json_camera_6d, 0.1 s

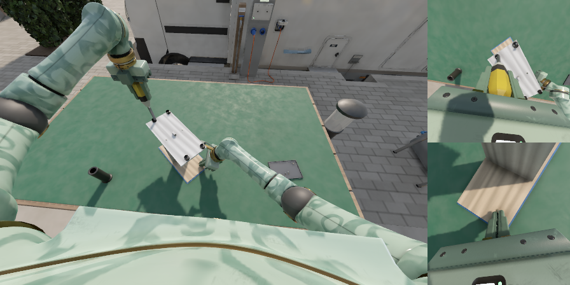R -59 107 714, -57 41 72, 9 -84 54, 2. L -262 -173 528, 1 54 84, 100 7 -5, 33. Base. Head 5 57. Camera 677, 0 -55 -84
{"right": {"position": [-0.059, 0.107, 0.714], "rotation": [-0.818, -0.370, -0.441, 0.086, -0.836, 0.543], "gripper": 0.002}, "left": {"position": [-0.262, -0.173, 0.528], "rotation": [0.086, -0.840, 0.537, 0.996, 0.068, -0.052], "gripper": 0.033}, "base": [0.000, 0.000, 0.000], "head": [0.094, 0.991]}

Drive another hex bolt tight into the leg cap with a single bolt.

{"right": {"position": [-0.059, 0.108, 0.714], "rotation": [-0.819, -0.370, -0.438, 0.086, -0.835, 0.544], "gripper": 0.000}, "left": {"position": [-0.263, -0.173, 0.530], "rotation": [0.085, -0.838, 0.540, 0.996, 0.071, -0.046], "gripper": 0.000}, "base": [0.000, 0.000, 0.000], "head": [0.095, 0.991]}
